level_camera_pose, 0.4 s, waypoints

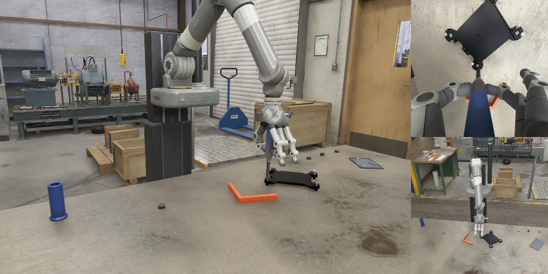R 236 298 1054, 0 100 -1, 50 0 -87, 22, tips 0 -26 156, 30 95 177, 0 20 159, -30 95 176. Base. Camera 426, 0 22 98, 100 0 0
R559575514500600499550500413022t500500500i500500500m500500500r500500500 B500500500

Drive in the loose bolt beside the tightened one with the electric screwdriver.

R559577514500600499550500413008t500515493m500475486
